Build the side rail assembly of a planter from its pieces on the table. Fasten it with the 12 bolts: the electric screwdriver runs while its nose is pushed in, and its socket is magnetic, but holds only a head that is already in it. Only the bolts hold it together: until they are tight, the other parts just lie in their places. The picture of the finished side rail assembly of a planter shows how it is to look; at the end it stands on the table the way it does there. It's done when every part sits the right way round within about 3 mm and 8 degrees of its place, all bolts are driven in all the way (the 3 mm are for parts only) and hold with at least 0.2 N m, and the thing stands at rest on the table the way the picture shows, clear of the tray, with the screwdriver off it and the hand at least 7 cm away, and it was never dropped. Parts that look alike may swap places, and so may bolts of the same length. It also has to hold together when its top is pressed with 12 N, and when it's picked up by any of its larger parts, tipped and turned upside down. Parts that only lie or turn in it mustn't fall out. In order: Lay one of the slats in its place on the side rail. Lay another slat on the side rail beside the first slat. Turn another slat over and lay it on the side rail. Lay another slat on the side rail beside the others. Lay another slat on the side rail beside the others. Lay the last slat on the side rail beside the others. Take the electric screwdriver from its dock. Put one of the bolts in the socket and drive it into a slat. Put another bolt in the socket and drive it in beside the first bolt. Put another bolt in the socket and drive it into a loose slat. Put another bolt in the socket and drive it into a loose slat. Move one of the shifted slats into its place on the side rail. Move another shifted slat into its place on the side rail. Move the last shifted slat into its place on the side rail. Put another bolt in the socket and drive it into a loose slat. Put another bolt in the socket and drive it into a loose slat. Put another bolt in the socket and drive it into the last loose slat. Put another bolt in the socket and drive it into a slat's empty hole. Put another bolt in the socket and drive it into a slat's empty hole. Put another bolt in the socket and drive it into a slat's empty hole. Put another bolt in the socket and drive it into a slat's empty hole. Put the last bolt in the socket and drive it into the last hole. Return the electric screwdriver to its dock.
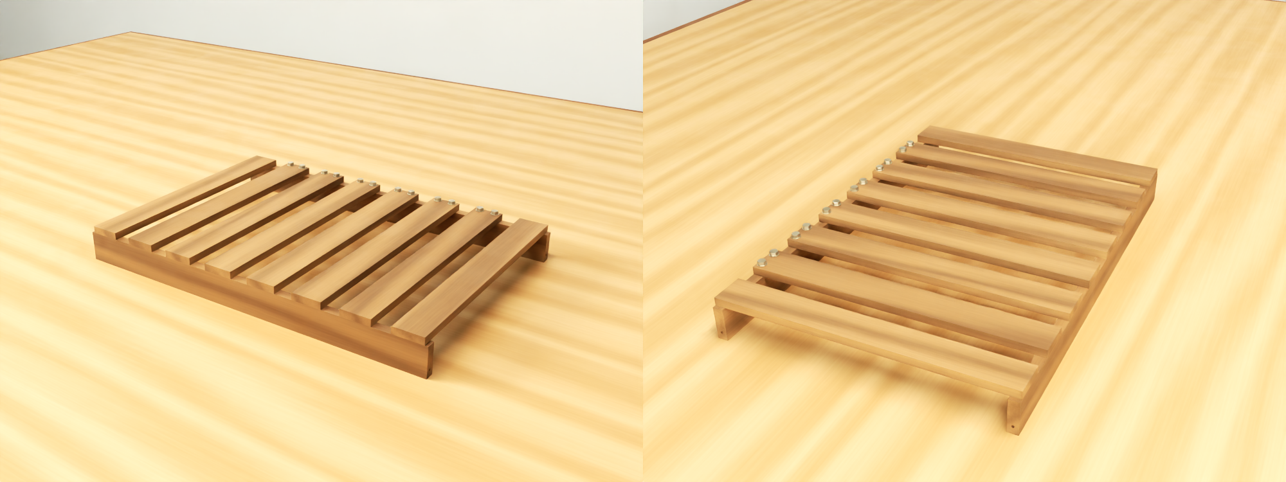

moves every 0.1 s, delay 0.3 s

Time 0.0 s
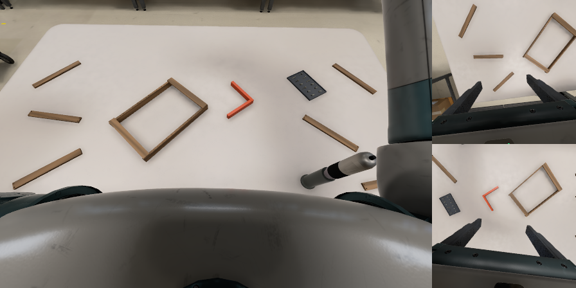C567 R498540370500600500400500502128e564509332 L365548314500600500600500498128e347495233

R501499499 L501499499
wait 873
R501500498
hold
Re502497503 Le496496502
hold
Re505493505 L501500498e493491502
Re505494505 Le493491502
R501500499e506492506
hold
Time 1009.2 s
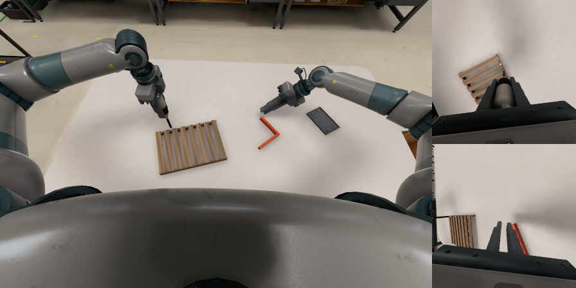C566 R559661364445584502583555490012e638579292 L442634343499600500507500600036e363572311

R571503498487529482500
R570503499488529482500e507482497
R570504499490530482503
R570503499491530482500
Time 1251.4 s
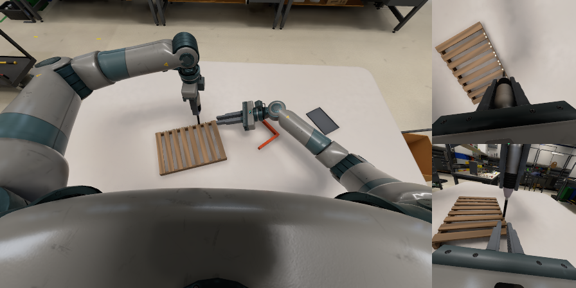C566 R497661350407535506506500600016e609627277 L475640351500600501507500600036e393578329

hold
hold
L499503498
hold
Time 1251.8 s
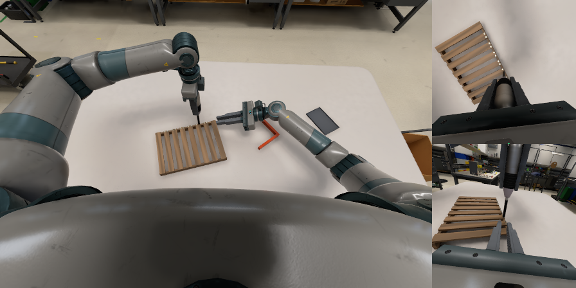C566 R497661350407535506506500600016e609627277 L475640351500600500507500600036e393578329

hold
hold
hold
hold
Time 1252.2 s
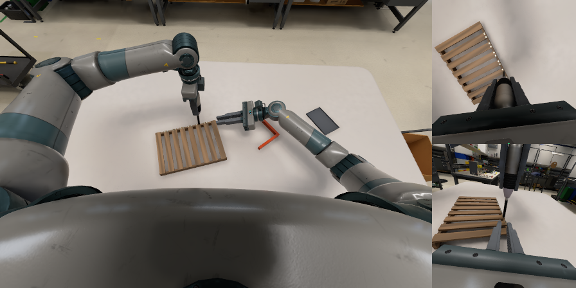C566 R497661350407535506506500600016e609627277 L475641351500600501507499600036e393578329

hold
hold
hold
hold
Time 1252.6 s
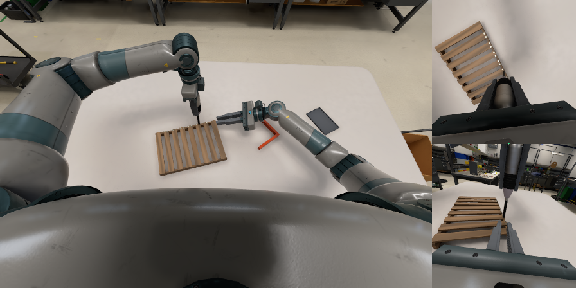C566 R497661350407535506506500600016e609627277 L475641351500600501507499600036e393579329

L499503499
hold
hold
hold
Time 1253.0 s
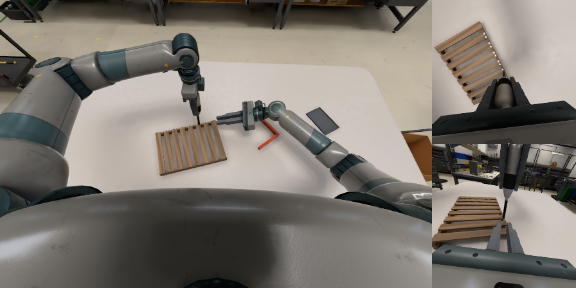C566 R497661350407535506506500600016e609627277 L475641351500600501507499600036e393579329

hold
R500500499500500499497
R496499498
R491499497
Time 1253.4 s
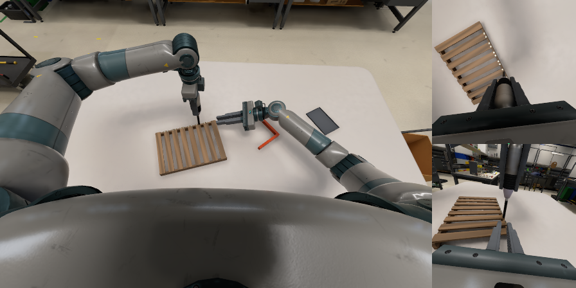C566 R497661350407535506506500600016e609627278 L475641351500600501507499600036e393579329

R479501494500500500500
R469504492 L500503498
R465508492
R469512495500500500497
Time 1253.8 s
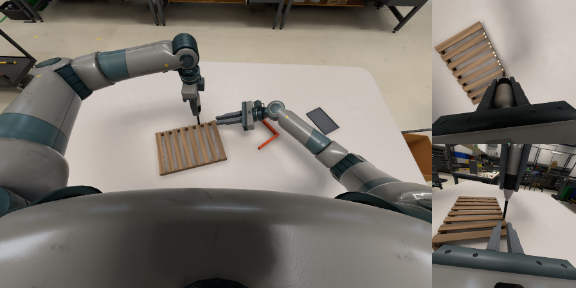C566 R495661349407536506506500600016e609627278 L475641351500600501507499600036e393579329

R477514497
R485515498500500500497
R492511499
R497507499500500500497
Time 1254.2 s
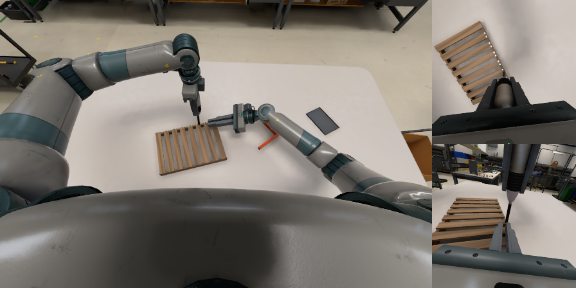C566 R485664347407536506506500600009e602631279 L475641351499600501506499600036e393579329

hold
hold
hold
hold
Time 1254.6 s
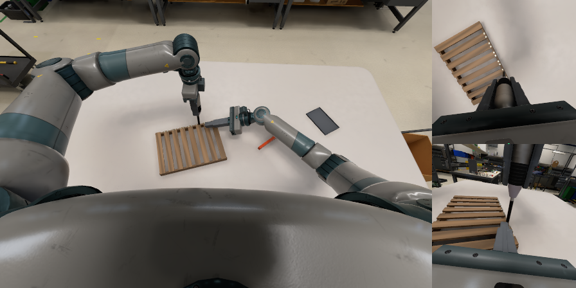C566 R483667347407536505506500600000e600632279 L475641351499600501507499600036e393579329

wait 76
L499501498
L499500498
L499497498
L499495498
L499493499
L499489499
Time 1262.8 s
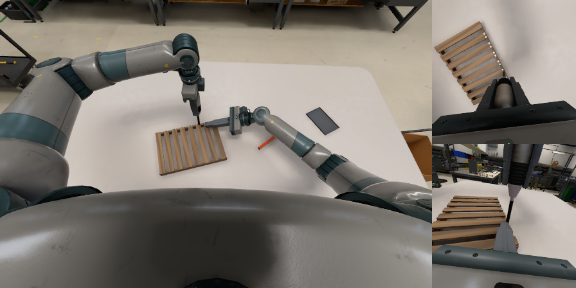C566 R483667347407535505506500600000e599632279 L475641351500600501507499600036e393579329

L500476499
L500461499
R500498499 L501447500e501466510
R502495499500500499500 L502440499e502456512
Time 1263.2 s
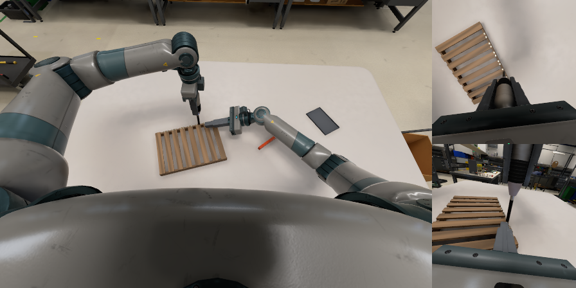C566 R483667347407535505506500600000e600632279 L475638351500600500507500600036e392577329

R511489498500500497500 L508440491
R522484497500500494500 L517448480e513455514
R540482496500500490500 L528463467e522463515
R553483495500500486540 L537476457
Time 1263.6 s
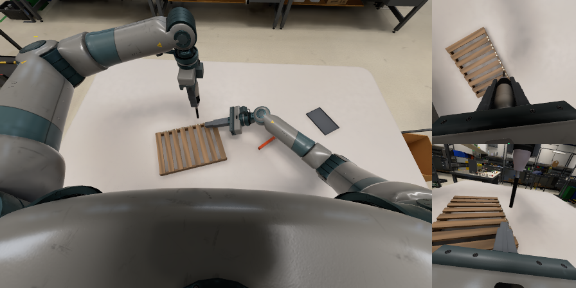C566 R483666347407536505506500600000e601631279 L475622351500600501507499600036e393566333

R562484494499500484540 L541486451
R564484495499500483526 L542489449499500500500
R565484495499500483500 L540490448
R566484496499500483500 L538490448
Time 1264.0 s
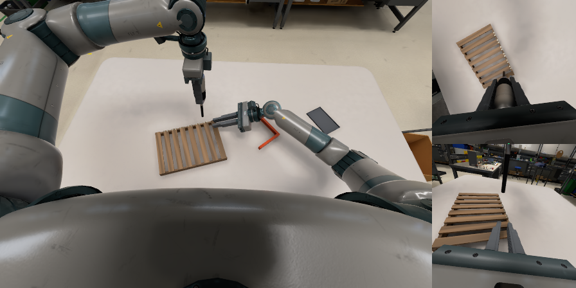C566 R498660346412548506506500600041e614622280 L485612339499600501507499600036e401555337

R567484495499500483500 L538491448e548490510
R567484495499499482500e535458496 L539492448e550478509
R566483495499499482500 L540493448e553476508
R564484496499499482500 L540495448
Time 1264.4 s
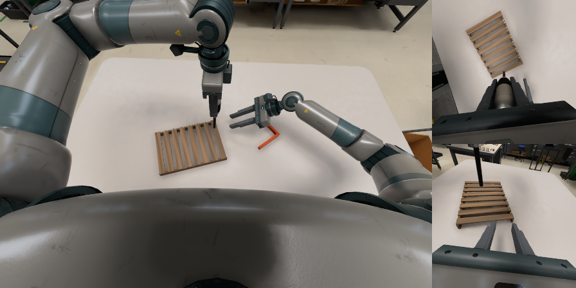C566 R516656345421561506507500600044e625613279 L496609326499600501507500600036e412554340

R563483497499500483500 L539493450
R562484497499500483500 L536492453
R564484496498500482500 L528492462
R566482495498500482500 L520493472
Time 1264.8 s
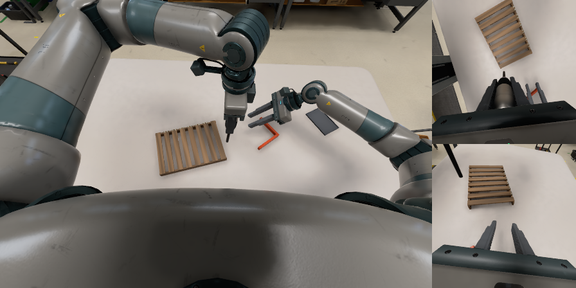C566 R537653344434575505506499600044e635601278 L509609310499600500507500600036e429550343

R567481494499500482500 L510496484
R568480494499500482500 L504497492
R568481495499500482500
R568482495499500482500
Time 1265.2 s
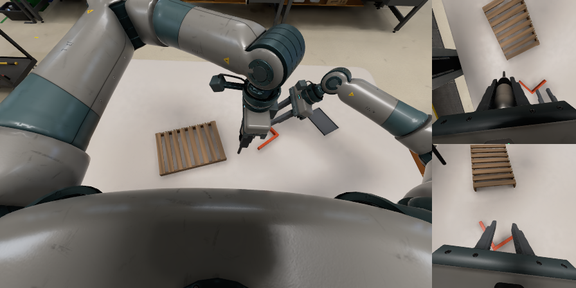C566 R559647342451587503506500600044e644587274 L518608298499600500507500600036e446548343

R568481495499500482500
R568480495499500482500
R568479495498500482500
R568480495498500483500
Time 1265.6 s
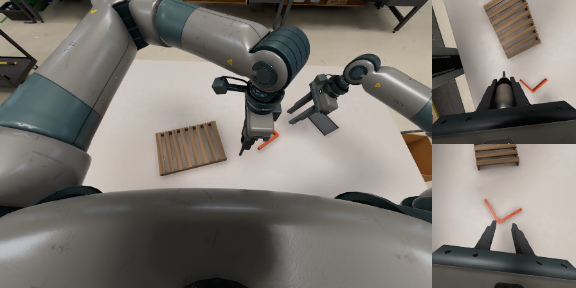C566 R581642341469595503506499600044e650577270 L518608297500600500507500600036e447548343

R565480495499500483500
R559482497499500484500
R547484498499500486500
R534488498499500490500
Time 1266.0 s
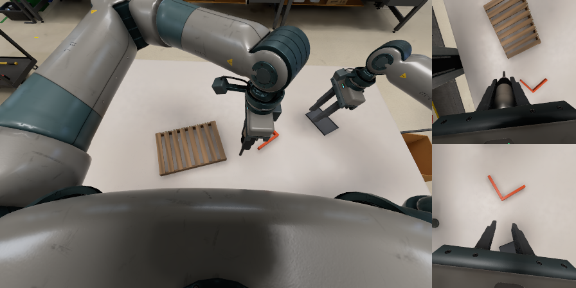C566 R603636340486599501506500600044e654570266 L518608297499600500507500600036e447548343

R520492499
hold
hold
hold
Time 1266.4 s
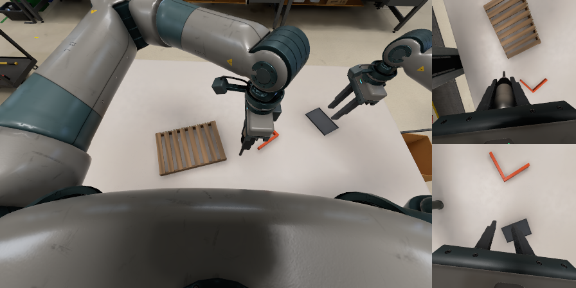C566 R616632339499600500506500600044e655566264 L518608297499600500507500600036e447548343

hold
hold
hold
hold
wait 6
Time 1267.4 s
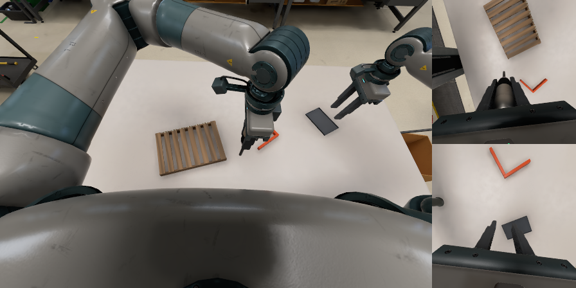C566 R617631339499600500506500600044e655566264 L518608297499600500507500600036e447548343

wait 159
B498497500
B495489500
B491480500
R502499497 B487470499
B483462499
B480454499
B477448499
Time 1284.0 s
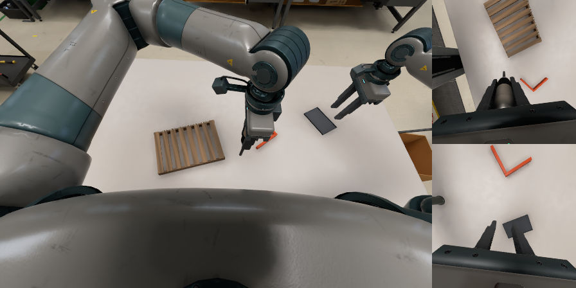C565 R624631344500600500505500600044e666566268 L526607301500600500505500600036e457548344

B474443499
B473439499
B472436499
B471434498
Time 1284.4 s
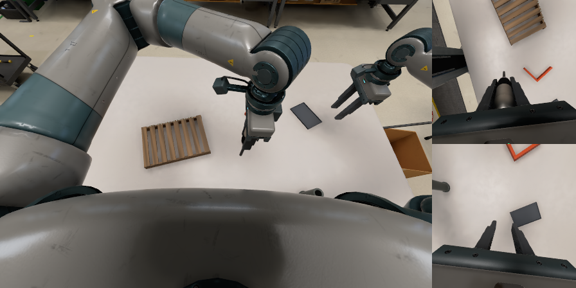C565 R629627339500600500506500600044e670562262 L530603296500600500506500600036e462543340

B471435498
B472437499
B473440499
B475444499
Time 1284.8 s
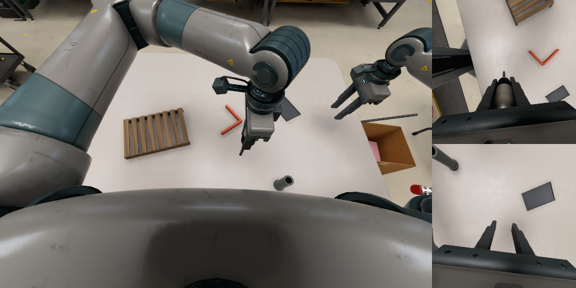C565 R626630341499600500506500600044e664565266 L528606299499600500507500600036e456547345

B478450499
B481457499
B484465499
B488474499
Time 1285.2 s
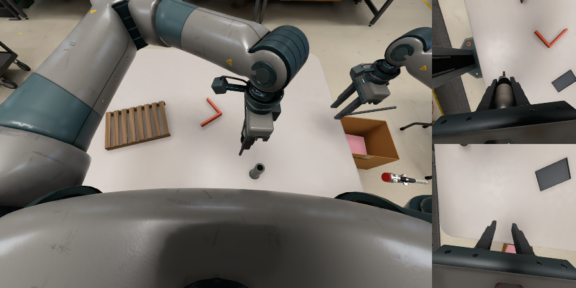C564 R628631344499600500506500600044e668566268 L529607302499600500506500600036e460548346

B493483500
B497492500
hold
hold
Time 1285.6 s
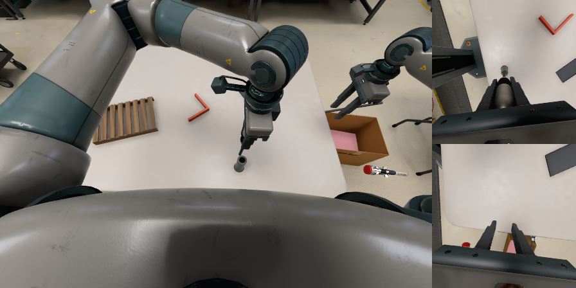C566 R624633343499600500506500600044e662568268 L525609300499600500506500600036e453549346

hold
hold
hold
hold
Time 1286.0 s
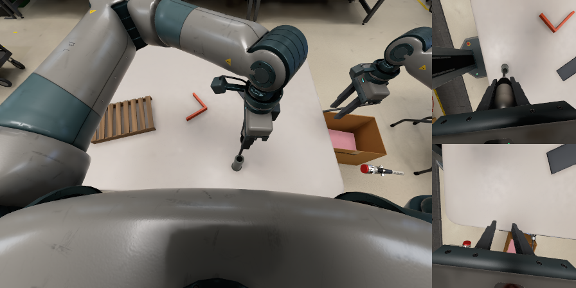C565 R618631349500600500504500600044e658566275 L520607305500600500504500600036e448548349

hold
hold
hold
hold
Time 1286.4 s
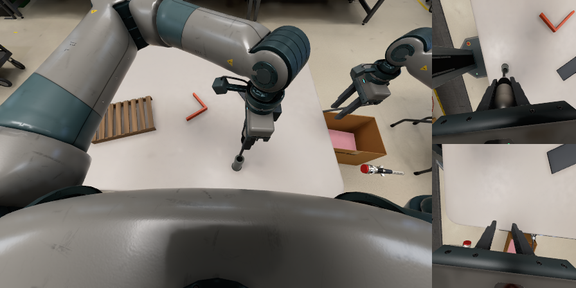C565 R619631349499600500504500600044e659566275 L521607305499600500504500600036e449548349

hold
hold
hold
hold
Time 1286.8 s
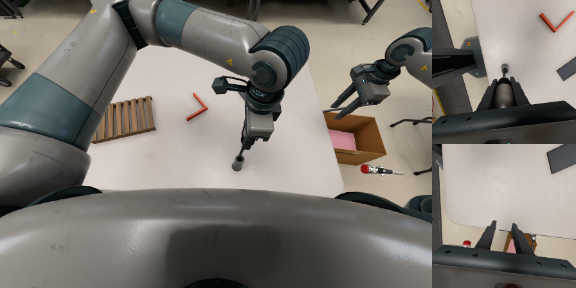C565 R619631349499600500504500600044e659566275 L521607305500600500504500600036e449548349

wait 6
L500500499
L501504499
L503512500
L505520500501499500500
L506524500
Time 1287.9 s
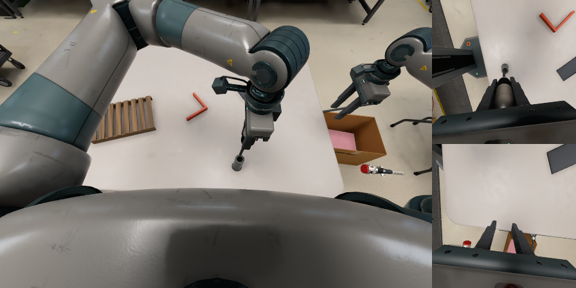C565 R619631349499600500504500600044e659566275 L521608305500600500504500600036e449548349

L505520500501498499500
L503513500
L501506499
hold
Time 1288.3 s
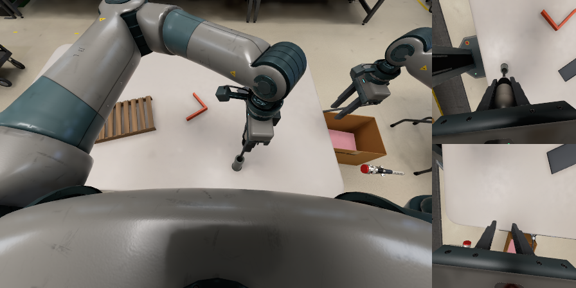C565 R619631349499600500504500600044e659566275 L523615305499600501503499600036e451553348

hold
hold
hold
L499498499
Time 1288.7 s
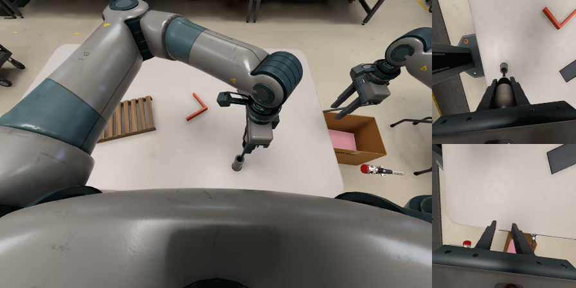C565 R619631349499600500504500600044e659566275 L524617305500600501503499600036e450554348

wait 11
L498500499
L497503499
L496508499
L495514500
L495521500
L497527500
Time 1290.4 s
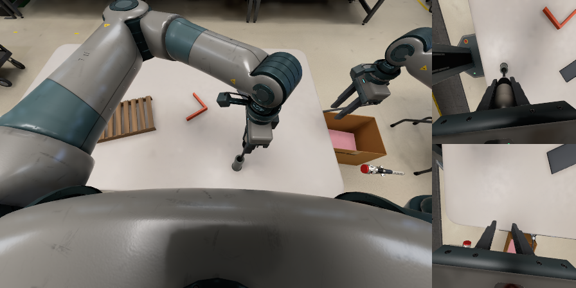C565 R619631349499600500504500600044e659566275 L524618305500600501503499600036e450555348

L498532499
L499535499
L499536499
L499534499
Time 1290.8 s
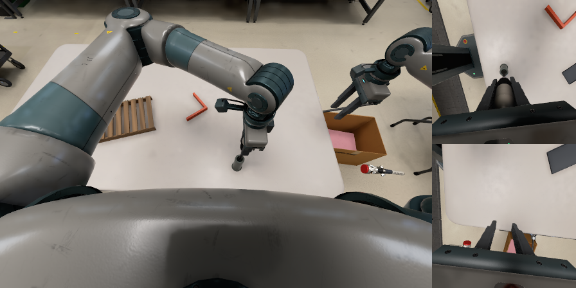C565 R619631349499600500504500600044e659566275 L523623306500600501503499600036e449559348

L498531499
L498527498
L499522499
L499517499
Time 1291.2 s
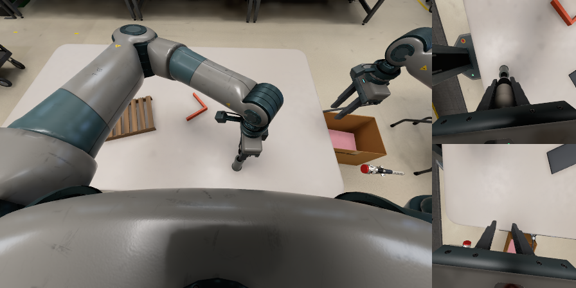C565 R619631349499600500504500600044e659566275 L523636306500600501503499600036e448569346

L499513499
L499510499
L499508499
L499506499
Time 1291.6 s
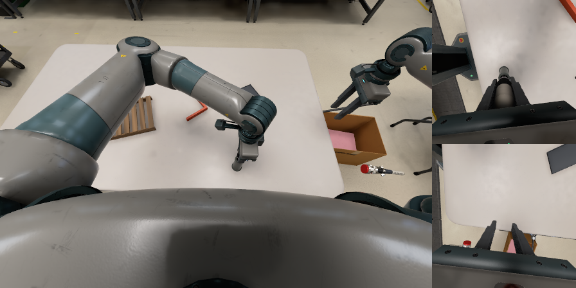C565 R619631349499600500504500600044e659566275 L523643306500600501503499600036e447572345

L499504499
hold
hold
hold
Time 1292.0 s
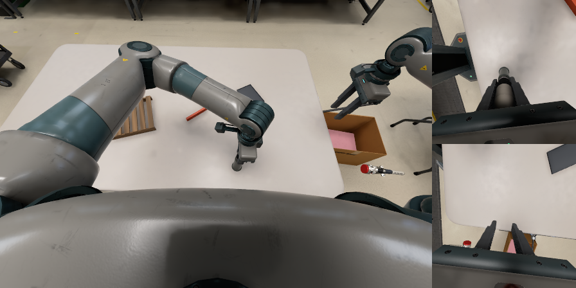C565 R619631349499600500504500600044e659566275 L522647306500600501503499600036e447575345

hold
hold
Le498511497
hold
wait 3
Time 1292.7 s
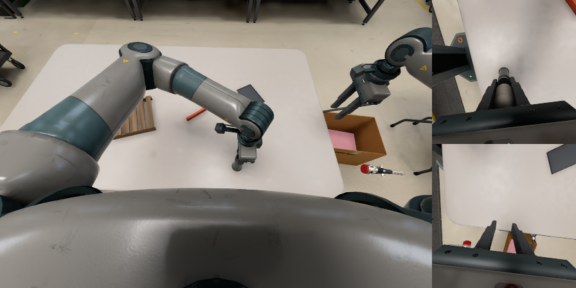C565 R619631349499600500504500600044e659566275 L522647306500600501503499600036e447577344

L500500499500500500530
hold
hold
hold
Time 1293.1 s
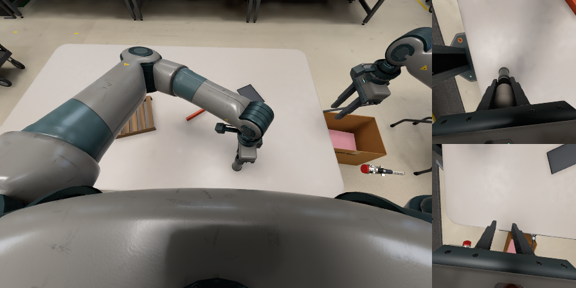C565 R619631349499600500504500600044e659566275 L522647306500600501503499600036e447577344

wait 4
L499498499
L499492499
L499483498
L499468498
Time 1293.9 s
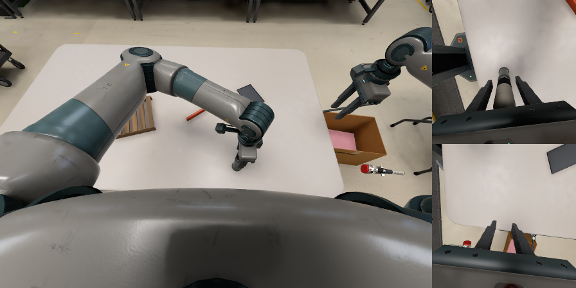C565 R619631349499600500504500600044e659566275 L523648306500600501503499600066e447578344

L499455498
L499445499
L499440500
L499440500
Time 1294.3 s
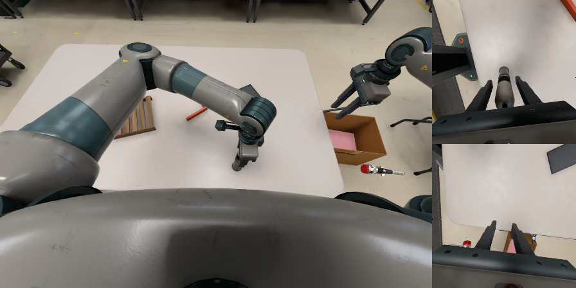C565 R619631349499600500504500600044e659566275 L523640306500600501502499600066e447573345

L499443500
L499454499
L498466499
hold
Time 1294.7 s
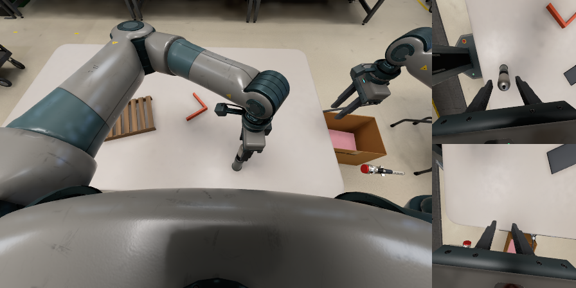C565 R619631349499600500504500600044e659566275 L523624306500600501502499600066e448564347

L498491499
hold
hold
hold
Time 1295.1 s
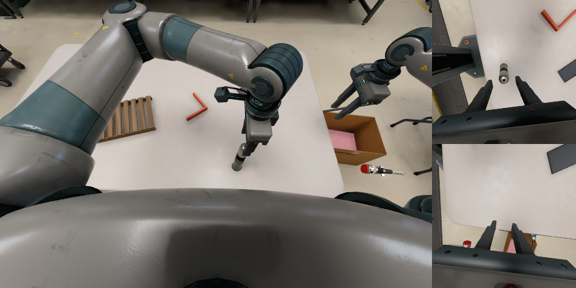C565 R619631349499600500504500600044e659566275 L522613306500600501503499600066e449556348

hold
hold
hold
hold
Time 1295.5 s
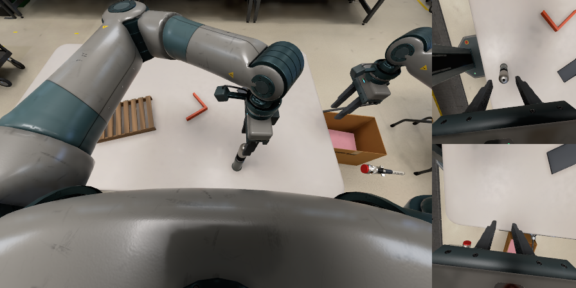C565 R619631349499600500504500600044e659566275 L522613306500600501503499600066e449555348

hold
hold
hold
hold
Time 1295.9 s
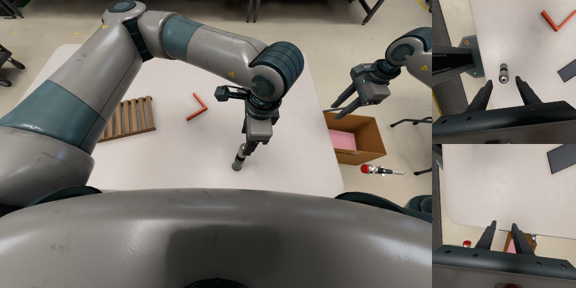C565 R619631349499600500504500600044e659566275 L522613306500600501503499600066e449555348

done
